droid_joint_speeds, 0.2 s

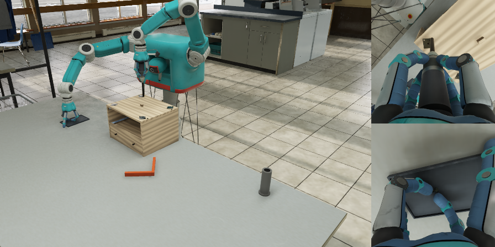R joints 80 43 -107 60 -71 56 88, 564 -308 765, 1 0 -100, -50 86 0, 7, tips 0 -10 111, 86 0 117, 0 10 111, -80 0 120. L joints 151 45 -123 119 -37 56 155, 324 102 1088, 2 2 -100, 1 100 2, 22, tips 0 15 122, 17 0 122, 0 -20 122, -19 0 122. Torso joints 429. Base. Camera 1450 1383 1588, -68 -59 -43, -65 76 0

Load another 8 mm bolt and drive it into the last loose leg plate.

[-0.01, 0.00, -0.01, 0.02, -0.01, -0.02, 0.02, 0.94, 0.000, 0.000, 0.000, -0.013, 0.000, 0.007, 0.000, 0.000, 0.000, 0.000, 0.000, 0.000, 0.00, 0.00, 0.00, 0.00, 0.00, 0.00, 0.00, 0.95, 0.000, 0.000, 0.000, 0.000, 0.000, 0.000, 0.000, 0.000, 0.000, 0.005, 0.000, 0.000, 0.000, 0.000, 0.000, 0.00]
